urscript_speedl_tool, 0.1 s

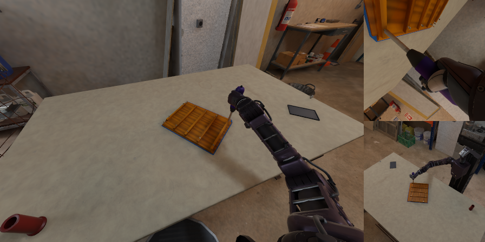R 284 352 510, 66 18 73, -75 21 63, 0, tips 13 44 99, 19 46 102, 4 29 98, -10 41 102, -22 38 89. Base. Head -5 45. Camera 514, 0 71 70, 100 0 0

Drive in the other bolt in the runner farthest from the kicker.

speedl(in_tool([0.000, 0.000, 0.000, 0.00, 0.00, 0.00]), a=5)
rq_move(255)
set_thumb([0.000, 0.000, 0.000])
set_index([0.000, 0.000, 0.000])
set_middle([0.000, 0.000, 0.000])
set_ring([0.000, 0.000, 0.000])
set_little([0.000, 0.000, 0.000])
set_base([0.000, 0.000, 0.00])
set_head([0.00, 0.00])
